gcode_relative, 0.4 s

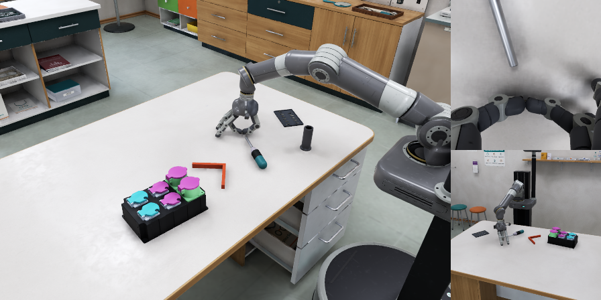R 777 76 8, 6 5 -100, 75 65 8, 0, tips 0 -13 158, 30 105 171, 0 9 160, -30 106 171. Base. Camera -129 1197 915, 55 -61 -57, -74 -67 1

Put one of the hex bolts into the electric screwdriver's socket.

G91 G1 X1.1 Y1.7 Z-3.4 A0.1 B0.0 C0.5 S0.0
M100 (thumb) 0.0 0.0 1.1
M100 (middle) 0.0 1.2 0.2
